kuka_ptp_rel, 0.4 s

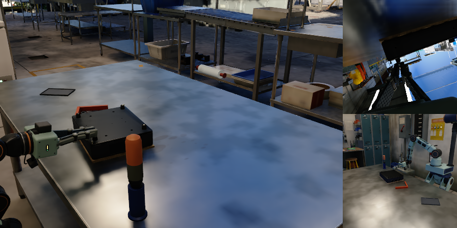R joints 72 55 -3 114 101 82 15, 418 -372 94, 98 9 -15, -8 99 8, 6. Torso joints 282. Base. Camera 83 -1257 532, 55 74 -38, 80 -59 -1

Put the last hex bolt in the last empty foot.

PTP_REL {A1 -0.03, A2 -0.03, A3 0.03, A4 0.07, A5 0.03, A6 -0.02, A7 -0.04}
GRIP(21.1)
